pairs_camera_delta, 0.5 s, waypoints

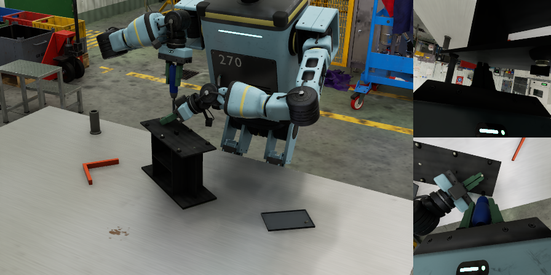R -115 -193 1902, -9 95 31, -82 -25 51, 29. L -146 -58 1914, -81 40 43, -26 41 -88, 2. Base. Camera 966, 1 -91 -42

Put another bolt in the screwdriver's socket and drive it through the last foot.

R: position x=-4 y=-19 z=-13 rotation rx=+0.2 ry=+0.2 rz=-0.4 grip=-29 | L: position x=-1 y=+5 z=+1 rotation rx=-0.1 ry=+0.0 rz=-0.7 grip=+1 | base forward=+0 left=+0 turn_left=+0.0
